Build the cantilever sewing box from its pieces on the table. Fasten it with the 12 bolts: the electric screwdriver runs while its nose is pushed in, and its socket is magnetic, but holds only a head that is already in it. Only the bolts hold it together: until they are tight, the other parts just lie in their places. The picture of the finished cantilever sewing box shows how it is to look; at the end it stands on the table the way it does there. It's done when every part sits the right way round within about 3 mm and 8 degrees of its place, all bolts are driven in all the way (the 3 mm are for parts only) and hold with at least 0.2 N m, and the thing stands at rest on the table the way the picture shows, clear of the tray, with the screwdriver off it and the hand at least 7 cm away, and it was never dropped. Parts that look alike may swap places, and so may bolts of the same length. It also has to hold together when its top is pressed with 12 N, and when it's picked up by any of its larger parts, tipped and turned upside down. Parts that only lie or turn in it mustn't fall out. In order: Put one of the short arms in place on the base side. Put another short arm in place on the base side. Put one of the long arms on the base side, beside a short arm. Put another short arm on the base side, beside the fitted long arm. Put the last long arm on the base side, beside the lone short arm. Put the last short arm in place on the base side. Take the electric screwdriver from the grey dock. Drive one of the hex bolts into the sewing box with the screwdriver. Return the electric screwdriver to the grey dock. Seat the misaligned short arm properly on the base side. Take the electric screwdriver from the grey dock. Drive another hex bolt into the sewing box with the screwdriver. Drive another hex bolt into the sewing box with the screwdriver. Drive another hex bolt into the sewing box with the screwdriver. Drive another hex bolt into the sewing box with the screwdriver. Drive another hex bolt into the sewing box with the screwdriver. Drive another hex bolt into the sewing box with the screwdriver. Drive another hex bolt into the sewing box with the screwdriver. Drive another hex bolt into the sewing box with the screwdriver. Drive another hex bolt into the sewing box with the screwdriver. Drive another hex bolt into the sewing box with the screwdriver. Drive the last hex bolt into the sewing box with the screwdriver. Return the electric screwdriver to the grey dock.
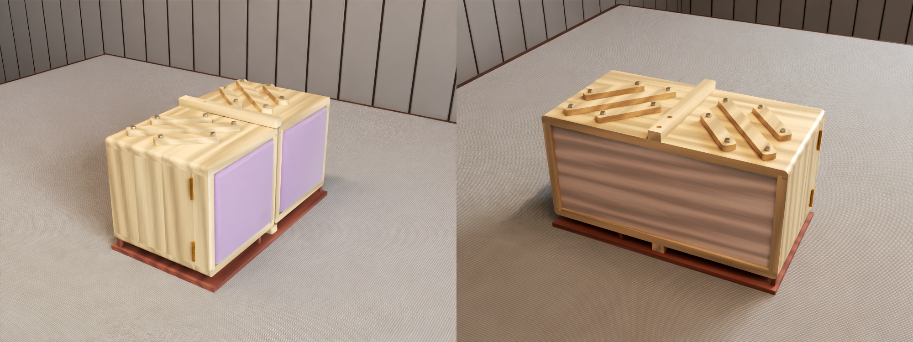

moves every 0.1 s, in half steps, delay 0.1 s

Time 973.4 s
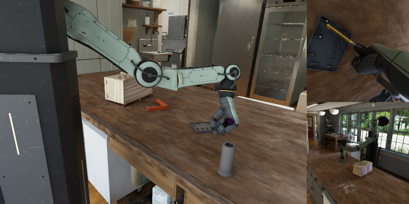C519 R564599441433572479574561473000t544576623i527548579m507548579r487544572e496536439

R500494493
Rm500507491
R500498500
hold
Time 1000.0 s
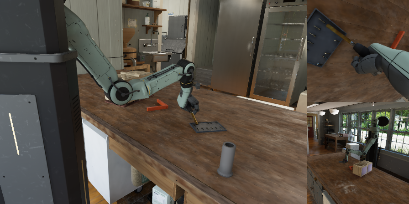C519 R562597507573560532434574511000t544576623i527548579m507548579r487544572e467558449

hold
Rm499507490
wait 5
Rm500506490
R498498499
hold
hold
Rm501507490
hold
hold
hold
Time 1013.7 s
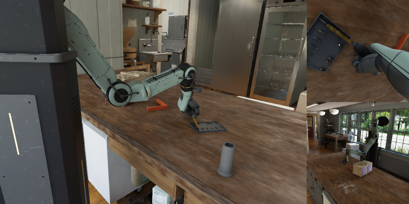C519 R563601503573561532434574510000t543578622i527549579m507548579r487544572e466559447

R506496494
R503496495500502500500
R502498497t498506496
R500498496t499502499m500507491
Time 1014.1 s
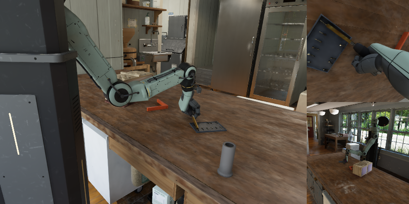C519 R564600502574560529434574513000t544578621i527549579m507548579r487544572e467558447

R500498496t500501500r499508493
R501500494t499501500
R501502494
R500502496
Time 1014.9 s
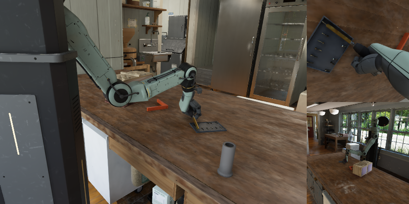C519 R564601501574560529434574513000t544575624i527548578m507548579r487544572e467559447

R499496506503504492500t499505497
R502492504501506487500t498505497
R504490498502506485500t498505497
R504490493502506485500t499503498m500506490
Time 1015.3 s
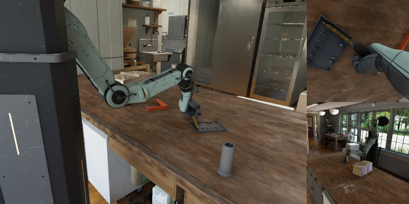C519 R565600502579555527441579515000t544576623i527548578m506548579r487544572e464560447

Rt499502499
R500498496
hold
R501502498m501507490
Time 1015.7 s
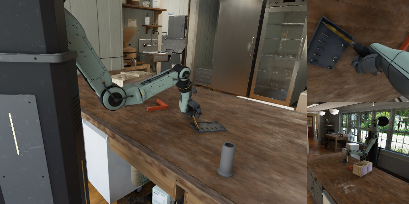C519 R565599500583550526445582517000t544576623i527548578m507548579r487544572e461562445

R501502498
hold
R498498503500500500500i500507492
R497496508501500498500
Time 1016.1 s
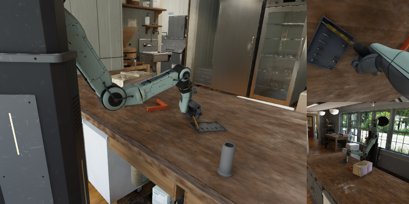C519 R566599500583550526445582517000t544576623i527548578m507548579r487544572e461562445

R499492506503504492500
R500490500501506487500i501507492
R502490497502506485500
R501492494501506487500
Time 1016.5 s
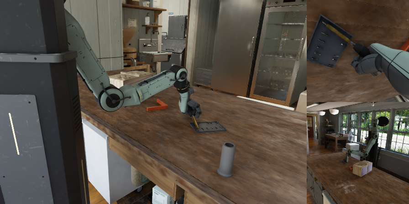C519 R566597501587543524452586519000t544576623i527548579m507548579r487544572e458563445

R501494494
R501500494501500498500
R502502497500500500500m500507490
R499504497
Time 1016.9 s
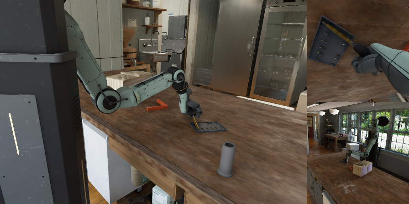C519 R567597500590538523457588521000t544576623i527548579m507548579r487544572e456565444

R499502497r500508493
R501502498
R501498498
R499496497
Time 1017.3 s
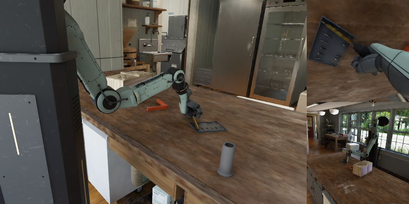C519 R567597499590539522457588520000t544576623i527548579m507548579r487544572e456565444

R497494501
R498492503r499508493
R497492505i501507493
R497490508
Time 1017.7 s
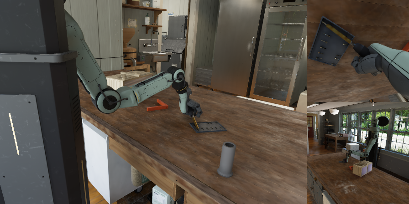C519 R566596500590538522457588521000t544576623i527548579m507548579r487544572e456565444

R499490509
R499490509
R497492508
R497492508
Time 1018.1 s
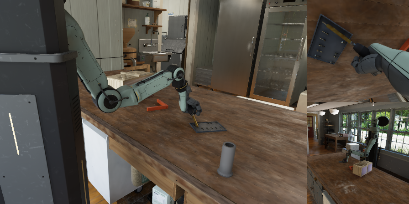C519 R566594502590538522457588521000t544576623i527549579m507548579r487544572e456564445

hold
R499498502m499507490
hold
hold
hold
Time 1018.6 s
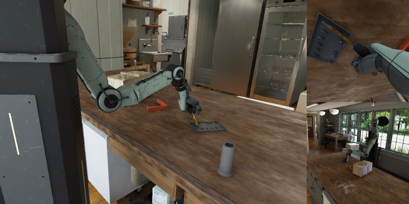C519 R566594503590538522457588521000t544576623i527549579m506548579r487544572e456564445

hold
hold
Rm500507491
Rr499508493
hold
Rm501507490
hold
hold
hold
hold
Ri502507492
hold
hold
Ri501507492m500506490
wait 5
Ri500507492
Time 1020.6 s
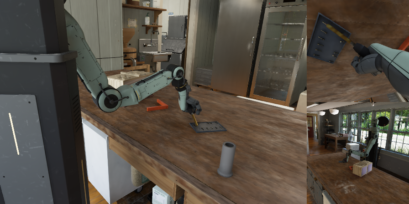C519 R566594503590538522457588521000t544576623i527548579m507548579r487544572e456564445

hold
Rm499507490
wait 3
Ri501507492
hold
Rm500506490
hold
hold
Rm501507490
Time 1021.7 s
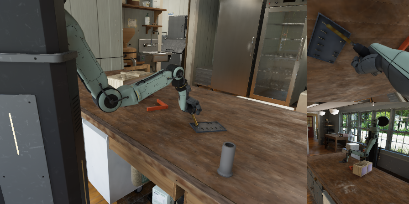C519 R566594503590538522457588521000t544576623i527549579m507548579r487544572e456564445

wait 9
Rm500507490
Ri502507492
hold
hold
R497496501
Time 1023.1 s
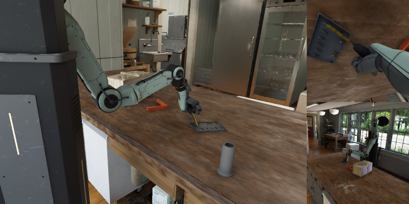C519 R566594503590538522457588521000t544576623i527548579m507548579r487544572e456564445

R489484514498506499500i501507492
R477470533498512496500
R465450549499518494500
R457434558498524492500
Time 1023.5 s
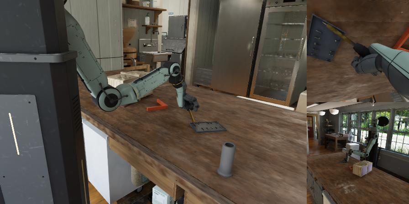C519 R563589507592536516461589523000t544576623i527548579m507548579r487544572e455564447

R457426558500526488500
R459424555505524489500i500507492
R460424548507522488500m499507491
R458420545508522486500
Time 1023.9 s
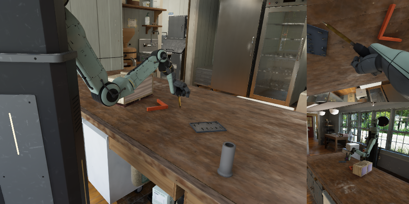C519 R554573519596528500474591531000t544576623i527549579m507548579r487544572e453562456

R457420539508522486500
R458418537511522486500
R456418536514520485500
R453418534514520485500
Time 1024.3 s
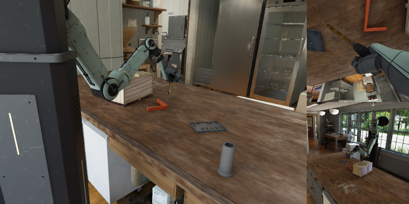C519 R544554527597517486490591541000t544576623i527549579m506548579r487544572e450559465

R448420531517520485500m500507490
R446422530519518484500
R443424528521518485500
R441424522522518483500m501507491
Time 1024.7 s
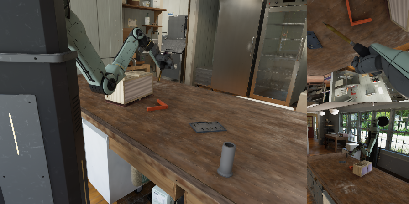C519 R533536533596508473508584554000t544576623i527549579m507548579r487544572e446556474

R441428520524518484500
R441434520524516484500i501507493
R440442517527516484500
R439450514528514485500
